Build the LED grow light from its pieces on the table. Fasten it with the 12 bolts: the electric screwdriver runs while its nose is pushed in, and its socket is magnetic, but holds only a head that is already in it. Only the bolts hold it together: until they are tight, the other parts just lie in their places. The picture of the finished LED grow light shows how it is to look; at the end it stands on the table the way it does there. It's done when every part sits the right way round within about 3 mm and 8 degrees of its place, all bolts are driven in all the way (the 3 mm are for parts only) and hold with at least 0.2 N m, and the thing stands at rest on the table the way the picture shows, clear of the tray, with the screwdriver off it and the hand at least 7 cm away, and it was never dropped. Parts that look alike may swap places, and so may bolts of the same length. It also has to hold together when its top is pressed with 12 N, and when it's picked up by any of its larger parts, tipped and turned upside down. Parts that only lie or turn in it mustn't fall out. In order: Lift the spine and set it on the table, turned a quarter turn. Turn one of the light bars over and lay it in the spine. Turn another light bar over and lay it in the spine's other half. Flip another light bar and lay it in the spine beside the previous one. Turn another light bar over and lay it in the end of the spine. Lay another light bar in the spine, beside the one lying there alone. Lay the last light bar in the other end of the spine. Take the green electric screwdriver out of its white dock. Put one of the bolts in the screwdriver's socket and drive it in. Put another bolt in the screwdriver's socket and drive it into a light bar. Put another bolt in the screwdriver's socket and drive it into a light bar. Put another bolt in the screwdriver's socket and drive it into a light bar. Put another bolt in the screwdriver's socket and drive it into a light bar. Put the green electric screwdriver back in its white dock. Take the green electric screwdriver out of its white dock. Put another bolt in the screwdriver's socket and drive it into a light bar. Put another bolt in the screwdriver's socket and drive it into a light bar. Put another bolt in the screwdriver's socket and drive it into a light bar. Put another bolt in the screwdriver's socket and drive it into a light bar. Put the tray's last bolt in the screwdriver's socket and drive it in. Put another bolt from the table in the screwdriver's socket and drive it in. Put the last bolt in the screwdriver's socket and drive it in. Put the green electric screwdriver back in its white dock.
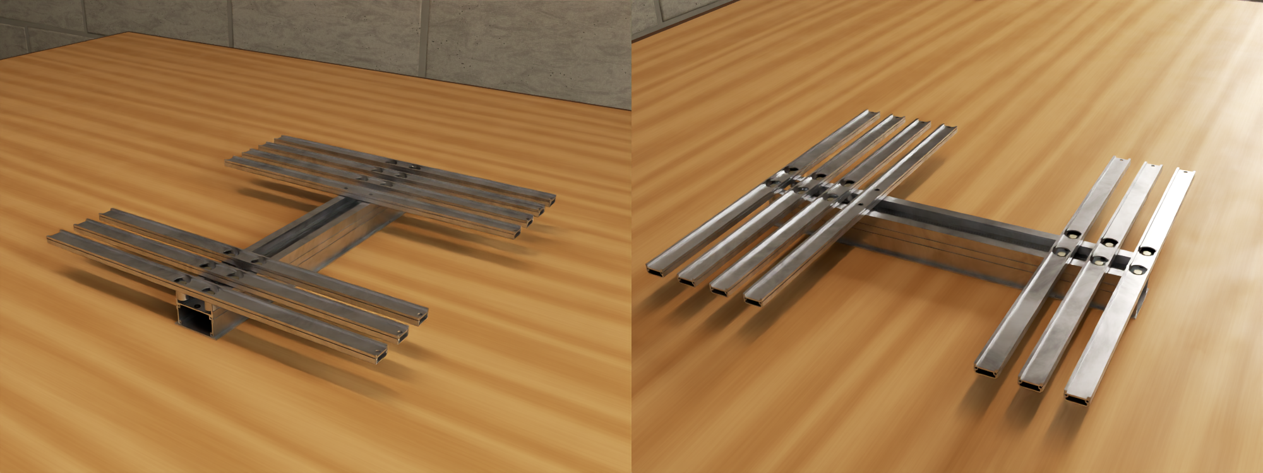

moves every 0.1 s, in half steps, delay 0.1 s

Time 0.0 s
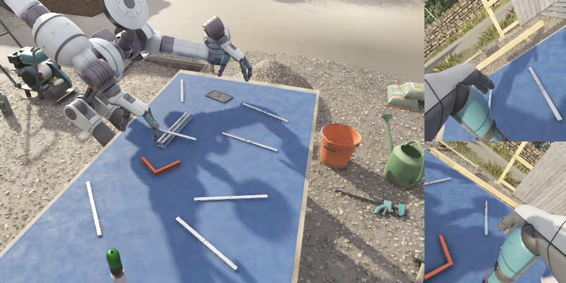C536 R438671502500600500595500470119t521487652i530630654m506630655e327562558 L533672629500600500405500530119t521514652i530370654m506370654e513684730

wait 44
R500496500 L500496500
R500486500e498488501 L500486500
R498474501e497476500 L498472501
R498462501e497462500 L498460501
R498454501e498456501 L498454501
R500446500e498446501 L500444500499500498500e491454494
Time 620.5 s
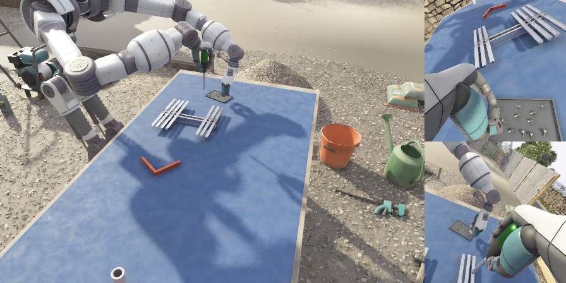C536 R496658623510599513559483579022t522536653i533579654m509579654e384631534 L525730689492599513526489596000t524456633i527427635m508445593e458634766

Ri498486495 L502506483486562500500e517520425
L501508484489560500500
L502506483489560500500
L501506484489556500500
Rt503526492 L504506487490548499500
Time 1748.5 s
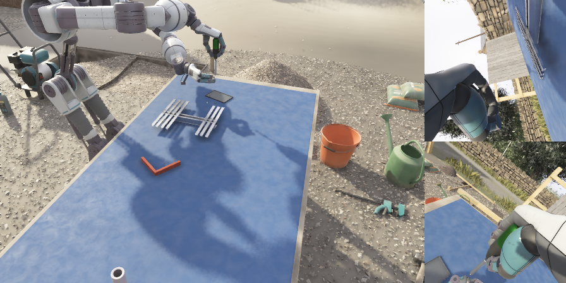C536 R510660674519598493596480482020t521536653i534577655m509577654e425589579 L511699673598518496499527596000t525450633i528436634m509444579e420666805

hold
hold
Rt504527491
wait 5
Lt501494497i501505498
R498492496 Lt502488493i502510494m500500502
R500486489e496486493 Lt502483490i502514491
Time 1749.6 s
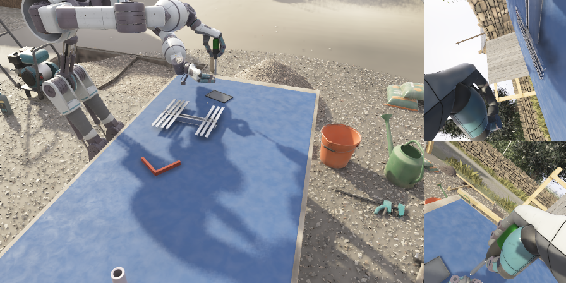C536 R510660674519598493596480482020t521536653i534577655m509576654e425589579 L511699673598518496499527596000t524450633i528436634m509444579e420666805

R502476474 Lt502484491i503513492m500501502
R500468459 Lt502485492i502512493
R494464439e469480449 Lt501490494i501509495m500500501
R486470424 Lt501492496i501506497m500500502
R473486417500496500500e451488424 L498500496499498504500t501493496m500500503
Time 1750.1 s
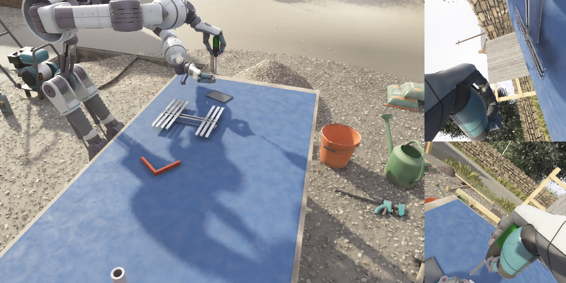C536 R509653662519598493596480482020t521536653i534577655m509576654e419584569 L512699673598518496499527596000t524448633i528436635m509445582e420666805

R458506422500490500500 L496502493497496509500
R444524434500480500500e439510413 L494502486496494519500t501496497i501503498m500501503
R432540447500474500500 L492502479494492530500t500501498i499497499m499501506
R422550460501468501500 L491502469491488541500t500506500i499492501m499500507
R416554470501462501500e433528423 L490504464489484550500t500507500m500500506
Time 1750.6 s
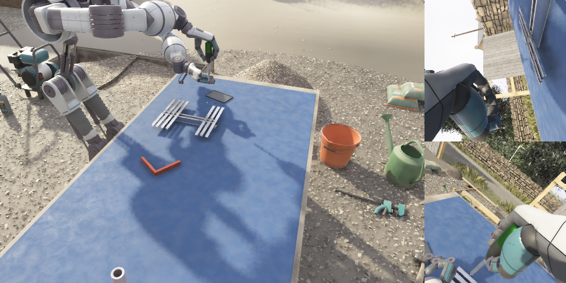C536 R497658647521598495598479496020t521536653i534577655m509576654e404588548 L510700670594533500490530595000t524449632i528434634m509446588e424665802

R413560476501460501500 L486508459488482557500i499495501e550482459
R413562479499458501500 L486510459488482560500
R414556480500458500500 L490502458488482560500
R410566479501458501500 L487516461488482563500
R413562479503460503500e426526447 L490510461488480563500
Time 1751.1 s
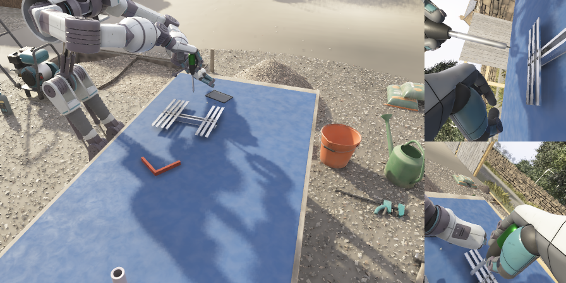C536 R475674642521598502593479530020t521536653i534577655m509576654e385596531 L506705660567574507461527588000t524456633i527428635m509446593e436661791

R417554477501460501500 L493508461486480561500
R426548482501464501500 L493512463486482561500
R439542486501470501500 L493516463488486560500e533488457
R459530491500478503500 L490516461489494553500
R474520492500486503500 L489518459490506543500
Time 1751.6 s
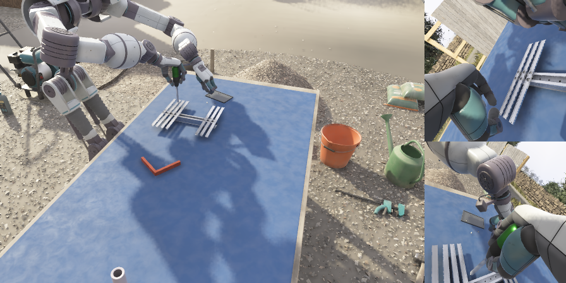C536 R456687637519598509579479558020t521536653i534577655m509576654e371599523 L502709649517599503438508578000t524456633i527428635m509446593e444659779

R487510496 L484522455491522530500
L483522454491536519500
L479524450492550509500
L479526450492558503500
L477526448490564499500
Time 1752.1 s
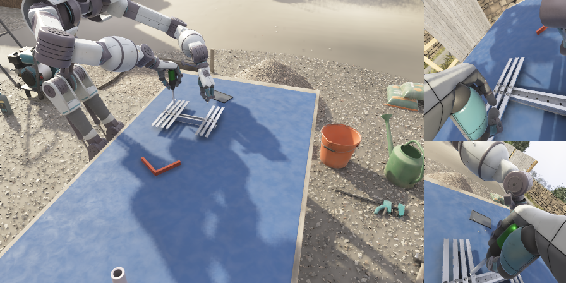C536 R454688637518598510577480560020t521536653i534577655m509576654e370599522 L496715637500600495466505594000t524456633i527428635m509446593e448658771

L477524448490564499500
L479524450490562499500
L480528451490558499500
L483532459493550499500
L486534468496538499500
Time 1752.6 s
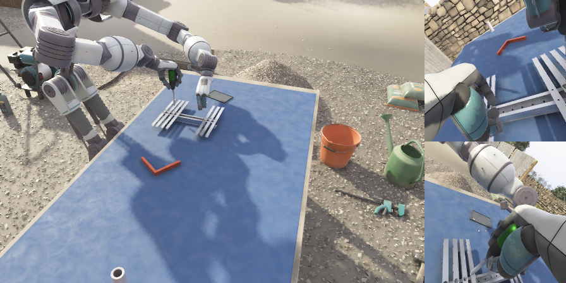C536 R454688636518598510577480560020t521536653i534577655m509576654e371599522 L491722624497599488517512598000t524456633i527428635m509446593e451663756

L491530480497526500500e502512460
L493530490497514500500
L497522497
L499516499500502500500
L500506500
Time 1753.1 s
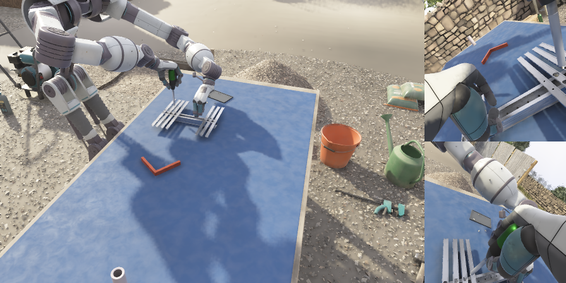C536 R454688637518598510577480560020t521536653i534577655m509576654e370599522 L489728621496599487530514594000t524456633i527428635m509446593e450666750

hold
hold
hold
hold
hold
hold
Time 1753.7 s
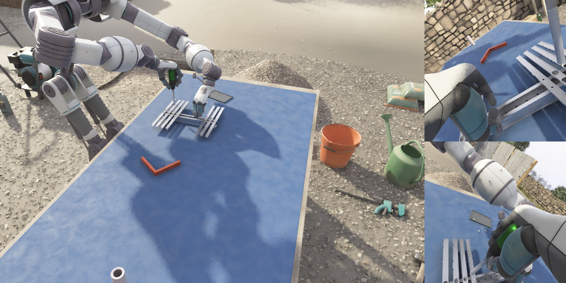C536 R454688637518598510577480560020t521536653i534577655m509576654e370599522 L489729621496599487530514594000t524456633i527428635m509446593e450666750

hold
hold
hold
hold
hold
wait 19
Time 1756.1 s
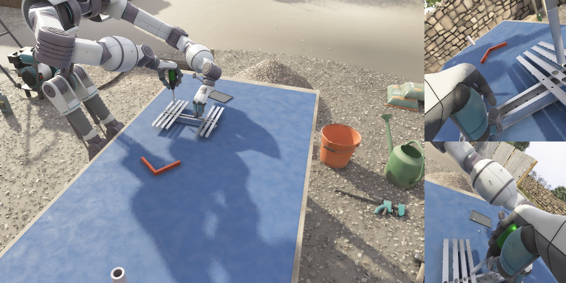C536 R454688636518598510577480560020t521536653i534577655m509576654e370599522 L489729621496599487530514594000t524456633i527428635m509446593e450666750

hold
Rt504528491
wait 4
Rt504527491
hold
R500502500
R500508500
R500510500t504528491e504504501
R500510500
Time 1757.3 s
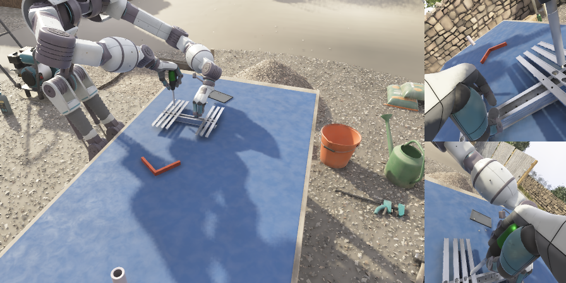C536 R454690636518598510577480560020t521536653i534577655m509576654e371600522 L489729621496599487530514594000t524456633i527428635m509446593e451666750

R499510501
R500510500
R500510500
R499510499t504527491
R499510501501500501500
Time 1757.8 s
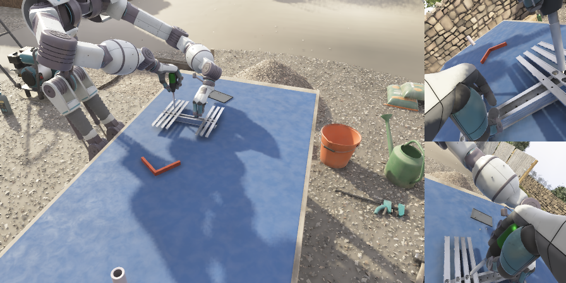C536 R454693637518598510577480560020t521536653i534577655m509576654e371602522 L489729621496599487530514594000t524456633i527428635m509446593e451666750

R499510501
R499510501
R499510499t504528491
R499512499
R500512500
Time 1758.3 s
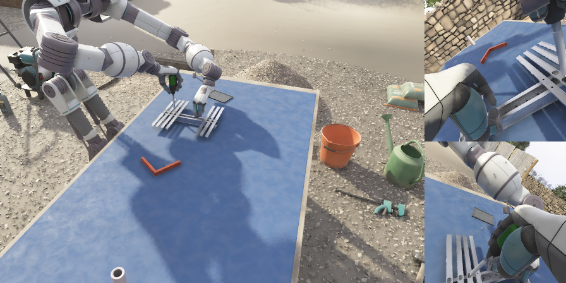C536 R454696637517598510577480560020t521536653i534577655m509576654e371605522 L489729621496599487530514594000t524456633i527428635m509446593e451666750

R500510500
R500506500
R500504500
R500502500t504527491
R500502500
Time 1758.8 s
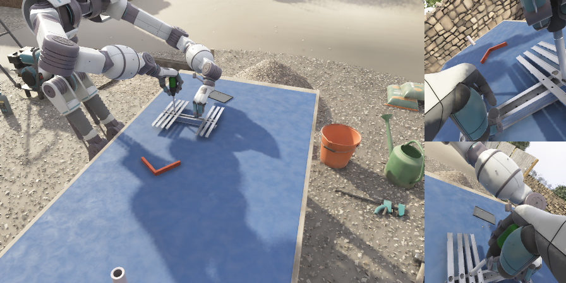C536 R454698637517598510577480560020t521536653i534577655m509576654e372607522 L489729621496599487530514594000t524456633i527428635m509446593e451666750

hold
R500502500
Rt504528491
R500502500 L500500500
hold
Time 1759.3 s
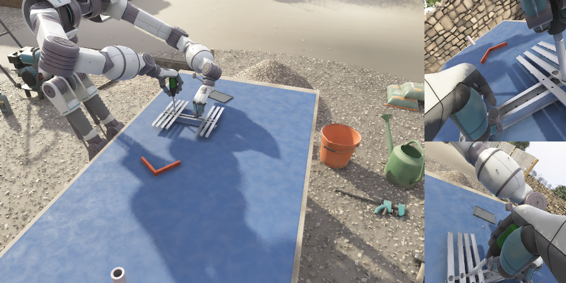C536 R454699637517598510577480560020t521536653i534577655m509576654e372607522 L489729621496599487530514594000t524456633i527428635m509446593e451666750

hold
R500500500
hold
hold
R500500500t504527491
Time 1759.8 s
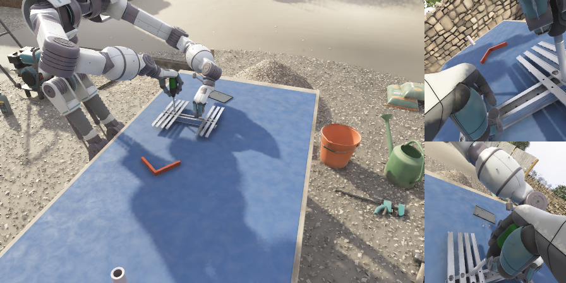C536 R454699637517598510577480560020t521536653i534577655m509576654e372608523 L489729621496599487530514594000t524456633i527428635m509446593e451666750

hold
R499502499
Rt504528491
R500502500
R500498500
hold
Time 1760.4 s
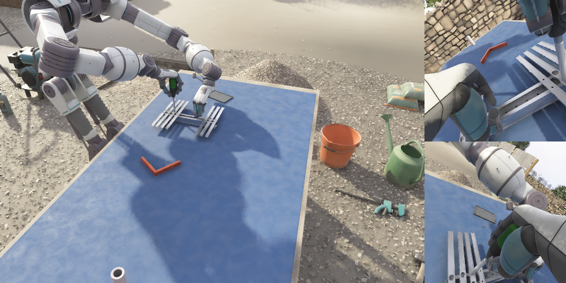C536 R454700636517598510577480560020t521536653i534577655m509576654e372608523 L489729621496599487530514594000t524456633i527428635m509446593e451666750

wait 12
Rt504527491
hold
hold
hold
Ri496483494
hold
Rt504528491
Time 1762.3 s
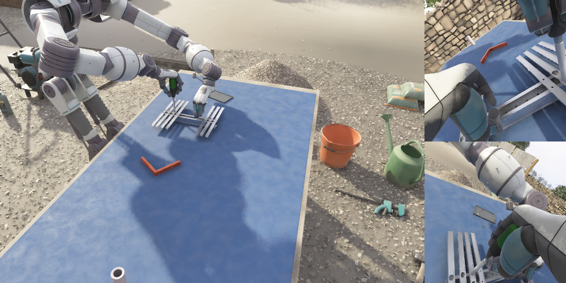C536 R454700636517598510577480560020t522536653i533577655m508576654e372608522 L489729621496599487530514594000t524456633i527428635m509446593e451666750

hold
hold
hold
hold
hold
Rt503528491
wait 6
Ri498483494
hold
R500500500
R500502500
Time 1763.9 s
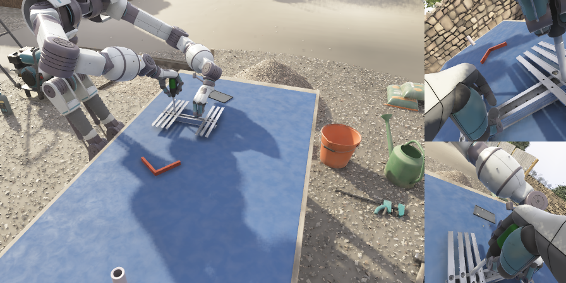C536 R454700636517598510577480560020t521536653i534577655m508576654e372608522 L489729621496599487530514594000t524456633i527428635m509446593e451666750

R499504499
R499508499t502527491
R500510500
R500512500
R500512500
R500512500t503528491
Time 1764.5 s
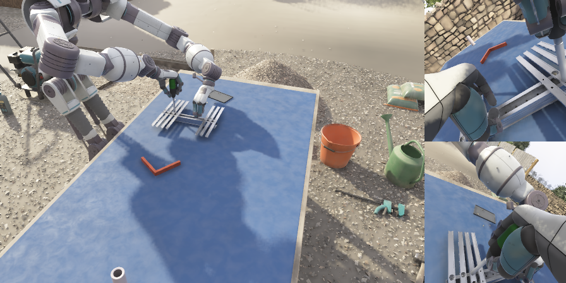C536 R454701637518598510577480560020t521536653i534577655m508576654e372609522 L489729621496599487530514594000t524456633i527428635m509446593e451666750

hold
hold
R499510499
hold
hold
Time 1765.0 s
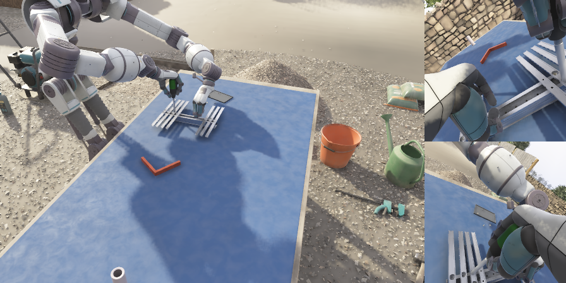C536 R454701637518598510577480560020t521536653i534577655m508577654e372609522 L489729621496599487530514594000t524456633i527428635m509446593e451666750

R501510499
hold
R500510500
hold
hold
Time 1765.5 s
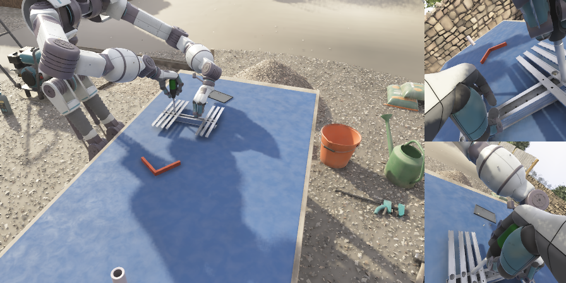C536 R454701637518598510577480560020t521536653i534577655m508577654e372610523 L489729621496599487530514594000t524456633i527428635m509446593e451666750

hold
hold
R500510500
hold
Rt504527491
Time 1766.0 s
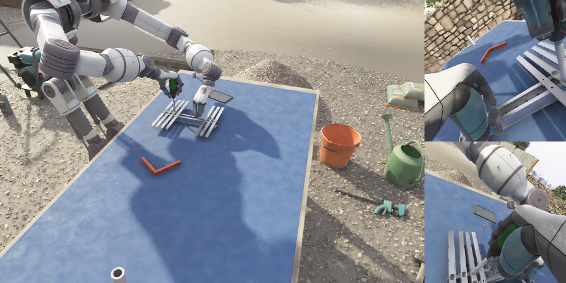C536 R454701637518598510577480560020t521536653i534577655m508577654e372610523 L489728621496599487530514594000t524456633i527428635m509446593e451666750

R500510497
hold
Rt504528491i497483494
R500510500
hold
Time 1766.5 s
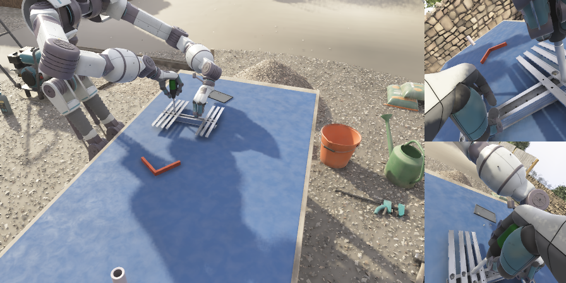C536 R454702636518598510577480560020t521536653i534577655m508576654e372610523 L489728621496599487530514594000t524456633i527428635m509446593e451666750

hold
R499510499
hold
hold
Rt511527491m500487494
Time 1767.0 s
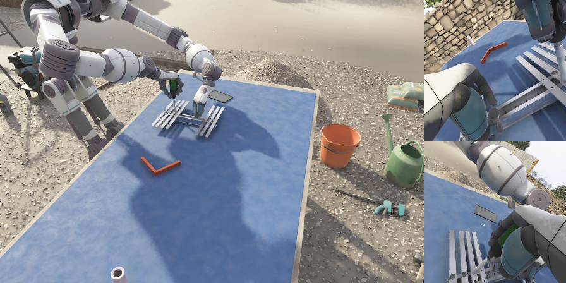C536 R454702637517598511577480561020t514537652i534575654m509579655e372610523 L489728622496599487530514594000t524456633i527428635m509446593e451666750

Rt514527491i497487495m499485494
Rm499486494
Rt511529491i497485495
R499510501500500500500t509530490i497483494m500486494
Rt509531489
